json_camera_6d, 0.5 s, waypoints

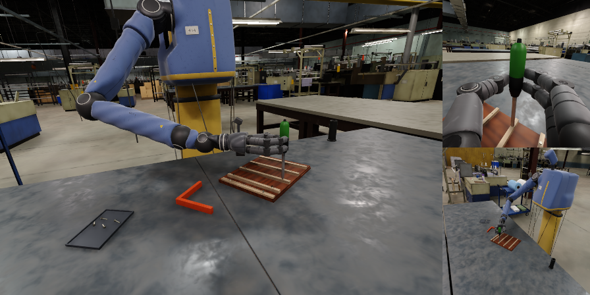R 199 -19 695, 98 0 -21, -20 33 -92, 23, tips 0 -23 176, 15 22 178, -15 22 178. Base. Camera 374, -6 -95 -31
{"arm": {"position": [0.199, -0.019, 0.695], "rotation": [-0.069, -0.945, -0.319, -0.199, 0.326, -0.924], "gripper": 0.023, "thumb": [0.000, -0.023, 0.176], "index": [0.015, 0.022, 0.178], "middle": [-0.015, 0.022, 0.178]}, "base": [0.000, 0.000, 0.000]}

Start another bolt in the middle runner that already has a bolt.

{"arm": {"position": [0.200, -0.024, 0.694], "rotation": [-0.065, -0.946, -0.319, -0.199, 0.325, -0.925], "gripper": 0.008, "thumb": [0.000, 0.001, 0.166], "index": [0.015, 0.003, 0.171], "middle": [-0.015, 0.001, 0.169]}, "base": [0.000, 0.000, 0.000]}
